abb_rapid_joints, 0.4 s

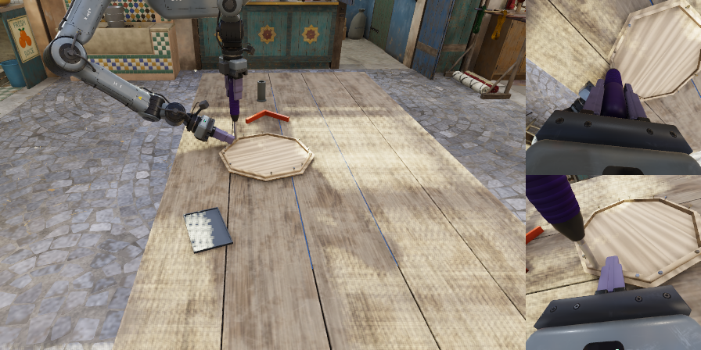R joints 43 38 -119 102 28 -8 -138, 315 16 37, 38 81 -44, 91 -42 0, 0. L joints 108 6 -125 127 -53 -4 129, 292 46 191, 0 0 -100, 96 27 0, 34. Torso joints 479. Base. Camera 1377 -333 595, -77 35 -54, 41 91 1
T_ROB_R: MoveAbsJ [42.7,38.4,-118.7,102.1,28.1,-7.9,-137.6], vmax, fine, tool0;
T_ROB_R: g_MoveTo 0.0;
T_ROB_L: MoveAbsJ [108.0,6.5,-125.4,127.4,-53.0,-4.3,129.2], vmax, fine, tool0;
T_ROB_L: g_MoveTo 34.0;
Set_torso [479.3];
Set_base [0.0,0.0,0.0];

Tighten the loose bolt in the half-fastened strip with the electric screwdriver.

T_ROB_R: MoveAbsJ [42.7,38.3,-118.9,102.0,27.6,-8.4,-137.5], vmax, fine, tool0;
T_ROB_L: MoveAbsJ [107.7,6.4,-125.6,127.3,-52.9,-4.7,129.3], vmax, fine, tool0;
T_ROB_L: g_MoveTo 1.3;
Set_base [0.0,0.1,0.0];
